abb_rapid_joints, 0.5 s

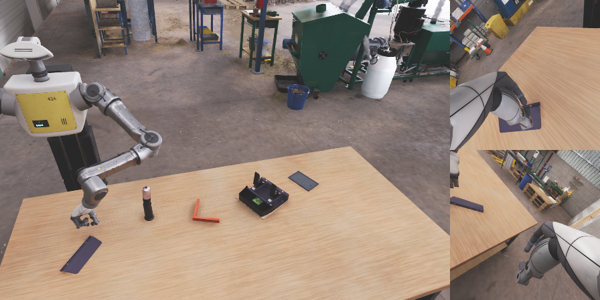R joints 59 84 -64 122 68 -48 35, 620 -320 1019, 1 0 -100, 90 44 1, 13, tips 16 30 122, 18 71 123, 7 47 80, -11 43 71. L joints 50 47 -52 101 86 -75 -50, 607 168 853, 8 16 -98, 22 96 17, 0, tips 18 -39 122, 19 -63 124, 7 -47 80, -11 -43 72. Torso joints 732. Base. Camera 1572 479 1892, -78 23 -58, 26 97 4
T_ROB_R: MoveAbsJ [59.0,83.9,-63.5,122.4,68.2,-48.1,35.4], vmax, fine, tool0;
T_ROB_R: g_MoveTo 12.8;
T_ROB_R: Set_thumb [16.3,30.4,122.3];
T_ROB_R: Set_index [18.0,71.4,123.2];
T_ROB_R: Set_middle [6.7,47.4,79.9];
T_ROB_R: Set_ring [-10.9,43.3,71.5];
T_ROB_L: MoveAbsJ [49.9,47.1,-51.7,100.8,86.1,-74.7,-49.8], vmax, fine, tool0;
T_ROB_L: g_MoveTo 0.0;
T_ROB_L: Set_thumb [17.8,-39.0,122.0];
T_ROB_L: Set_index [18.8,-63.1,123.8];
T_ROB_L: Set_middle [7.0,-46.8,80.3];
T_ROB_L: Set_ring [-10.6,-43.3,71.5];
Set_torso [732.5];
Set_base [0.0,0.0,0.0];

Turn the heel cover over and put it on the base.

T_ROB_R: MoveAbsJ [59.0,83.9,-63.5,122.4,68.3,-48.0,35.4], vmax, fine, tool0;
T_ROB_R: g_MoveTo 12.5;
T_ROB_R: Set_thumb [16.1,30.3,122.2];
T_ROB_R: Set_index [17.9,71.1,123.1];
T_ROB_R: Set_middle [6.7,47.5,80.1];
T_ROB_R: Set_ring [-10.9,43.5,71.0];
T_ROB_L: MoveAbsJ [53.3,38.3,-58.2,91.6,85.9,-79.7,-65.9], vmax, fine, tool0;
T_ROB_L: g_MoveTo 0.6;
T_ROB_L: Set_thumb [17.9,-38.8,122.1];
T_ROB_L: Set_index [18.8,-62.7,123.6];
T_ROB_L: Set_middle [6.9,-46.8,80.3];
T_ROB_L: Set_ring [-10.6,-43.1,70.9];
Set_base [0.0,-0.3,0.0];
